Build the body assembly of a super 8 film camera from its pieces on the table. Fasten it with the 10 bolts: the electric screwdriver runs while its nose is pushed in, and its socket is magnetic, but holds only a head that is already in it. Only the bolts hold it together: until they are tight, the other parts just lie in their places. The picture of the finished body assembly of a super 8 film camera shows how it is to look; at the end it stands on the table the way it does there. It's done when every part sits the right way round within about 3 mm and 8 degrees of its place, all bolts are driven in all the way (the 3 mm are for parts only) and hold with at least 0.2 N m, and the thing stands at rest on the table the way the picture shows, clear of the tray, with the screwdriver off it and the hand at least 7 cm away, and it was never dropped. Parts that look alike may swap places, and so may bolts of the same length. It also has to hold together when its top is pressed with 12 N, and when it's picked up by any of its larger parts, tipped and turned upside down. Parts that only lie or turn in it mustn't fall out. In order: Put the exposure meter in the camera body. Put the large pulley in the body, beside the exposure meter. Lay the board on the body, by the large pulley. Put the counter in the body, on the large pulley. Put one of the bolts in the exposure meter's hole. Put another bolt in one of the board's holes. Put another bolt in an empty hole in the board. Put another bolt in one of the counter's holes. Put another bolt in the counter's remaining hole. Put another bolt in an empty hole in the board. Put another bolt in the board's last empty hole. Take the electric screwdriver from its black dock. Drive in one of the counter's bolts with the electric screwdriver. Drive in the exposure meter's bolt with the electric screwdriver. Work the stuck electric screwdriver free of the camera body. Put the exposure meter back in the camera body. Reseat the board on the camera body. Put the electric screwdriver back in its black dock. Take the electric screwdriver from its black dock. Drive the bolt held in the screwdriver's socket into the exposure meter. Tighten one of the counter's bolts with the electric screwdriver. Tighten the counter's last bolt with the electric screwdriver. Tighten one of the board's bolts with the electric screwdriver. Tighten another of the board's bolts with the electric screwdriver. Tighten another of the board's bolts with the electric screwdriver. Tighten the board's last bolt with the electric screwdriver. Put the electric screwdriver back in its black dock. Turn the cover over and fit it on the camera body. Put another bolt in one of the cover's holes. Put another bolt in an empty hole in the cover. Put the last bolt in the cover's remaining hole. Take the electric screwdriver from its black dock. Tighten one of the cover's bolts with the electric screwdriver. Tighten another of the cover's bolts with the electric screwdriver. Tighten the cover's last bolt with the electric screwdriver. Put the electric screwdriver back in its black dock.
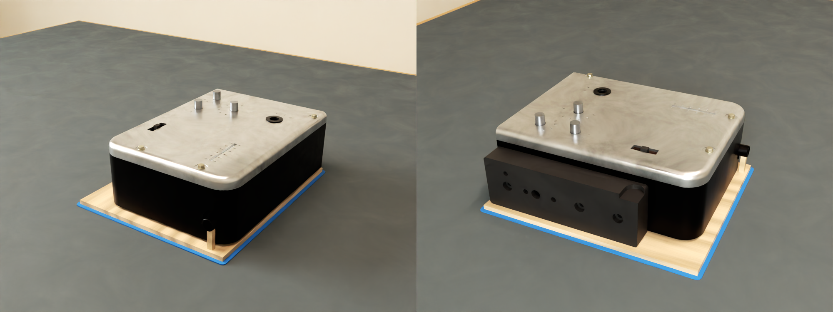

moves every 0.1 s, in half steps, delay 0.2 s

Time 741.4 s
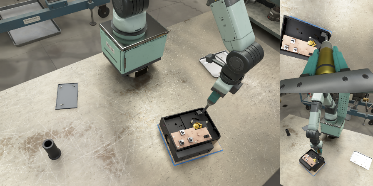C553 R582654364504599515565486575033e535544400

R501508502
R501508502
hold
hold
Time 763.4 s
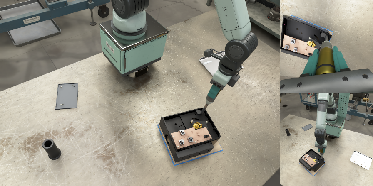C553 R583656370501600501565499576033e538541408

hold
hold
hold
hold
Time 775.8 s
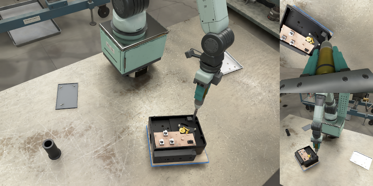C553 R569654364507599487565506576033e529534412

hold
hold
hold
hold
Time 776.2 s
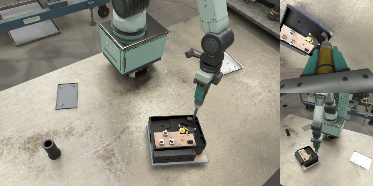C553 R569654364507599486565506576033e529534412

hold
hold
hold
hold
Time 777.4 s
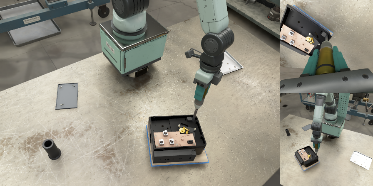C553 R569654364507599486565506576033e529534412

hold
hold
hold
hold
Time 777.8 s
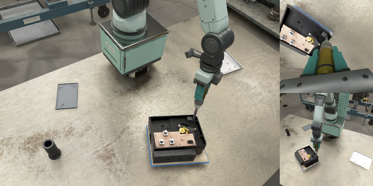C553 R569654364507599487565506576033e529534412

hold
hold
hold
hold
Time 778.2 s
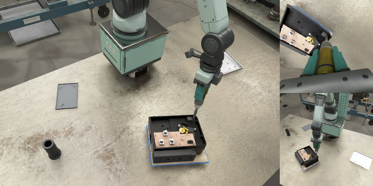C553 R569654364507599486565506576033e529534412

hold
hold
hold
hold
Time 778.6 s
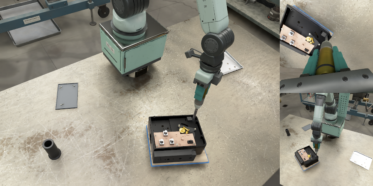C553 R569654364507599487565506576033e529534412

hold
hold
hold
hold
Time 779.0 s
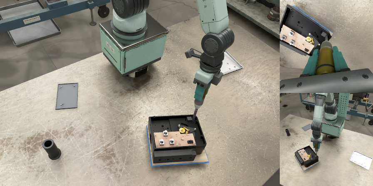C553 R569654364507599487565506576033e529534412

hold
hold
hold
hold
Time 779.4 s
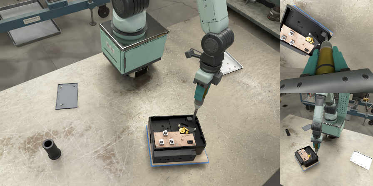C553 R569654364507599486565506576033e529534412

hold
hold
hold
hold
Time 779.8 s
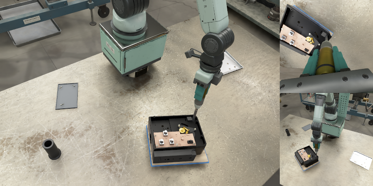C553 R569654364507599487565506576033e529534412

hold
hold
hold
hold
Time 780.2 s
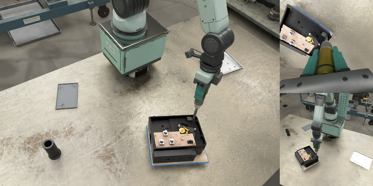C553 R569654364507599486565506576033e529534412

hold
hold
hold
hold
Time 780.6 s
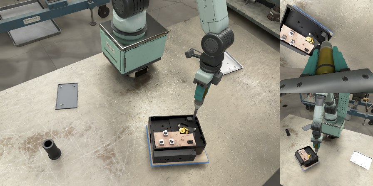C553 R569654364507599487565506576033e529534412

hold
hold
hold
hold
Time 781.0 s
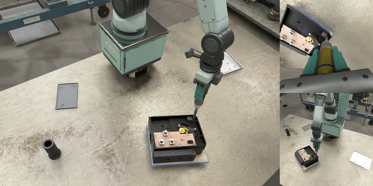C553 R569654364507599487565506576033e529534412

hold
hold
hold
hold
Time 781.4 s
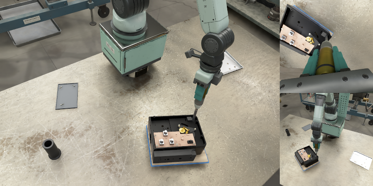C553 R569654364507599486565506576033e529534412

hold
hold
hold
hold
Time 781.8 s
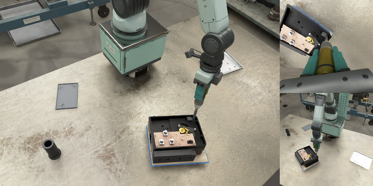C553 R569654364507599486565506576033e529534412

hold
hold
hold
hold
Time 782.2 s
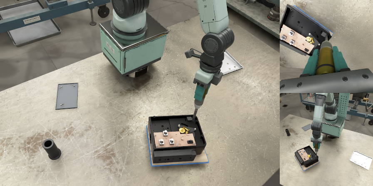C553 R569654364507599487565506576033e529534412

hold
hold
hold
hold
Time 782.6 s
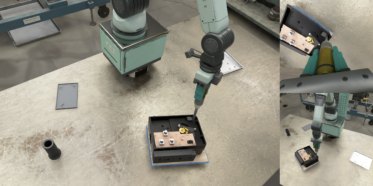C553 R569654364507599487565506576033e529534412

hold
hold
hold
hold
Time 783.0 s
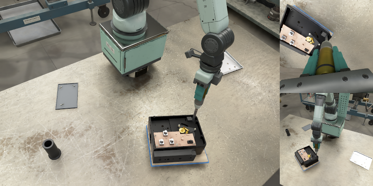C553 R569654364507599486565506576033e529534412

hold
hold
hold
hold
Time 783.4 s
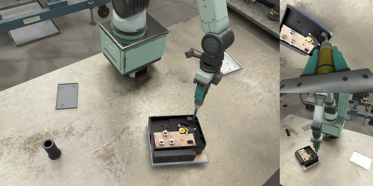C553 R569654364507599486565506576033e529534412

hold
hold
hold
hold
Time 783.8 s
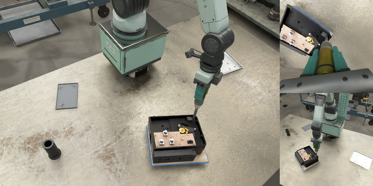C553 R569654364507599487565506576033e529534412

hold
hold
hold
hold
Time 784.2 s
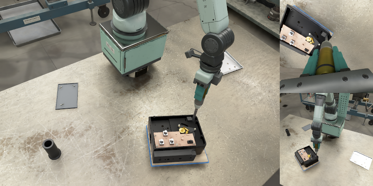C553 R569654364507599487565506576033e529534412

hold
hold
hold
hold
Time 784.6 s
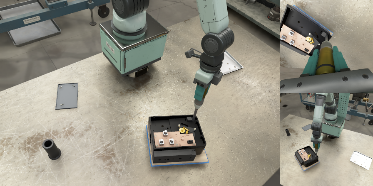C553 R569654364507599486565506576033e529534412

hold
hold
hold
hold
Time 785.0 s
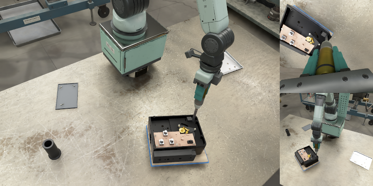C553 R569654364507599486565506576033e529534412

hold
hold
hold
hold
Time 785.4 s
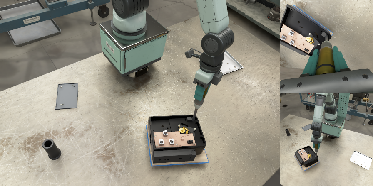C553 R569654364507599487565506576033e529534412

hold
hold
hold
hold
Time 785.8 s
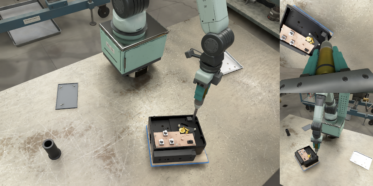C553 R569654364507599487565506576033e529534412

hold
hold
hold
hold
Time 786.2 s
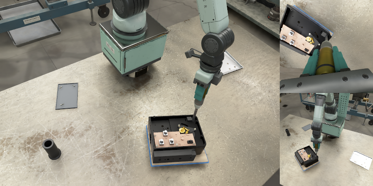C553 R569654364507599487565506576033e529534412

hold
hold
hold
hold
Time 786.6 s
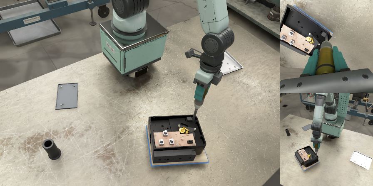C553 R569654364507599486565506576033e529534412

hold
hold
hold
hold
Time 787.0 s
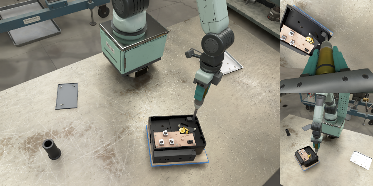C553 R569654364507599487565506576033e529534412

hold
hold
hold
hold
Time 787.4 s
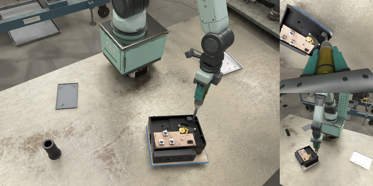C553 R569654364507599487565506576033e529534412

hold
hold
hold
hold
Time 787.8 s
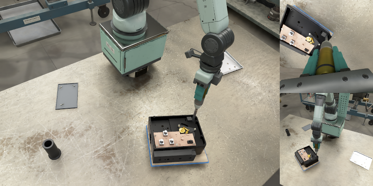C553 R569654364507599487565506576033e529534412

hold
hold
hold
hold
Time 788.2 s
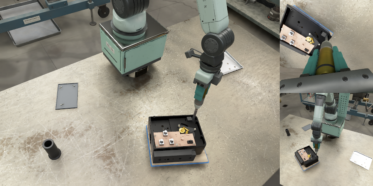C553 R569654364507599487565506576033e529534412

hold
hold
hold
hold
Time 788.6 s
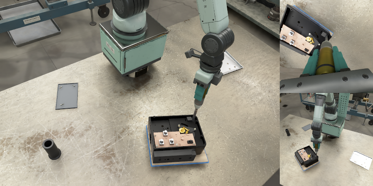C553 R569654364507599487565506576033e529534412

hold
hold
hold
hold
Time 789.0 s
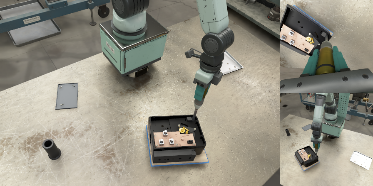C553 R569654364507599487565506576033e529534412

hold
hold
hold
hold
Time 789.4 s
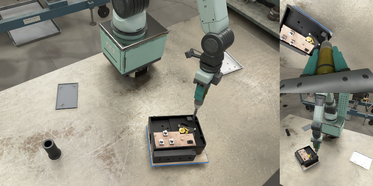C553 R569654364507599487565506576033e529534412

hold
hold
hold
hold
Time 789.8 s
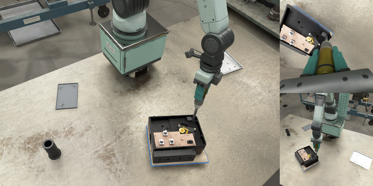C553 R569654364507599487565506576033e529534412

hold
hold
hold
hold
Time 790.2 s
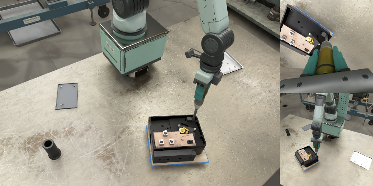C553 R569654364507599487565506576033e529534412

hold
hold
hold
hold
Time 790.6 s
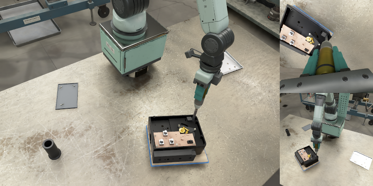C553 R569654364507599487565506576033e529534412

hold
hold
hold
hold
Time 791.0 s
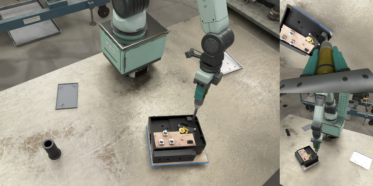C553 R569654364507599487565506576033e529534412

hold
hold
hold
hold
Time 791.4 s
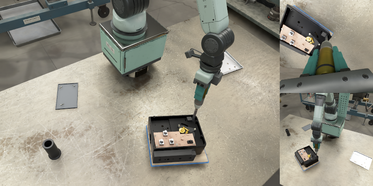C553 R569654364507599487565506576033e529534412

hold
hold
hold
hold
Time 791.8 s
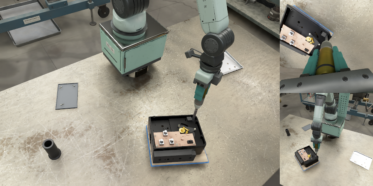C553 R569654364507599487565506576033e529534412

hold
hold
hold
hold
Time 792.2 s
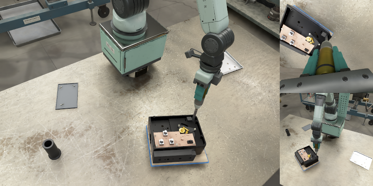C553 R569654364507599487565506576033e529534412

hold
hold
hold
hold
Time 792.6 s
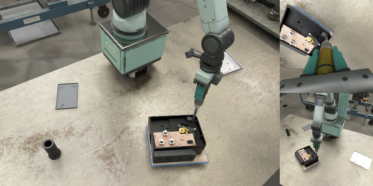C553 R569654364507599487565506576033e529534412

hold
hold
hold
hold
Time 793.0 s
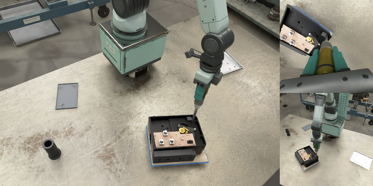C553 R569654364507599487565506576033e529534412

hold
hold
hold
hold
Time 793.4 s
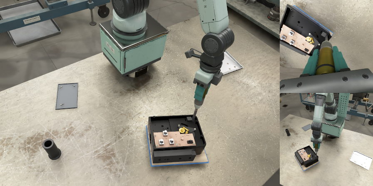C553 R569654364507599487565506576033e529534412

hold
hold
hold
hold
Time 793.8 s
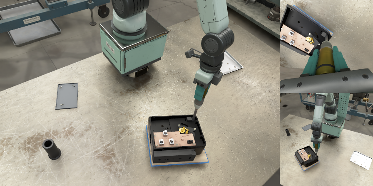C553 R569654364507599487565506576033e529534412

hold
hold
hold
hold
